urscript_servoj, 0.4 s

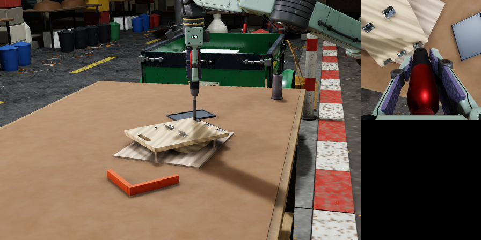R joints -51 111 87 88 68 93 -56, 763 43 188, -1 -1 -100, 31 -95 1, 29. Torso joints 609. Base. Camera 386 1511 483, 27 -92 -28, -96 -27 -2
servoj([-0.8984, 1.9397, 1.5177, 1.5403, 1.1892, 1.6307, -0.9756])
rq_move(193)
set_torso([0.609])
set_base([0.000, 0.000, 0.0000])

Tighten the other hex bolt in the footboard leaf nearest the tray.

servoj([-0.8982, 1.9360, 1.5203, 1.5409, 1.1885, 1.6297, -0.9744])
rq_move(224)
set_base([0.000, 0.000, -0.0001])
